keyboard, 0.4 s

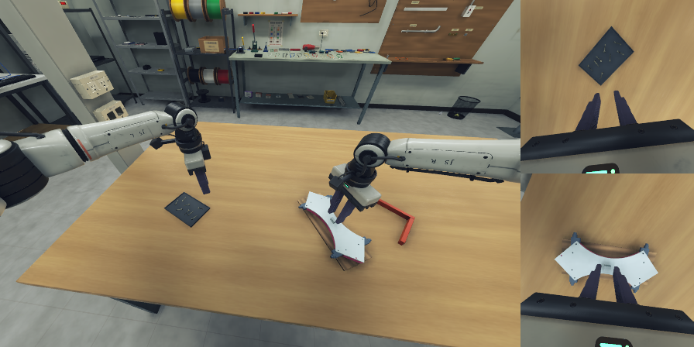R 247 488 314, 0 100 0, -36 0 93, 29. L -195 458 412, 1 100 0, -34 1 94, 33. Base. Head 0 44. Camera 563, 0 69 72, 100 0 0

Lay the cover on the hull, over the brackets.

R> f12 w1
